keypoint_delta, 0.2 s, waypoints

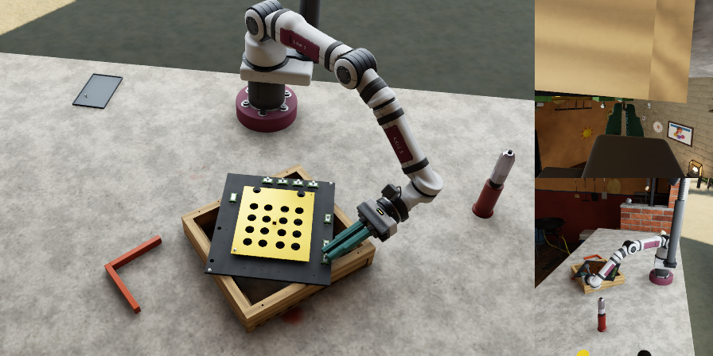R 127 877 610, -82 27 -50, 52 0 -86, 6. Camera 966, 0 73 68, 100 0 0

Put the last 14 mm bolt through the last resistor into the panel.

R500504500503500495497500505
